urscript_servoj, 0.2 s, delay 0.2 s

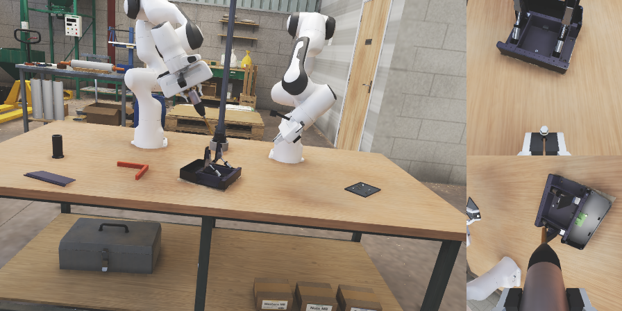R joints 35 -20 -8 145 35 46 6, 448 -103 334, 1 51 -86, -2 -86 -51, 37. L joints 23 -8 -17 153 57 47 50, 451 239 192, -1 -64 -77, -100 2 0, 2. Camera 1781 46 527, -95 2 -30, -1 99 10
servoj([0.6136, -0.3521, -0.1426, 2.5239, 0.6077, 0.7974, 0.0988]) # right
rq_move(137) # right
servoj([0.3994, -0.1330, -0.3029, 2.6695, 0.9866, 0.8219, 0.8705]) # left
rq_move(249) # left

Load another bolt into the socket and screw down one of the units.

servoj([0.7068, -0.2341, -0.0832, 2.4240, 0.7668, 0.6998, 0.1011]) # right
rq_move(168) # right
rq_move(255) # left
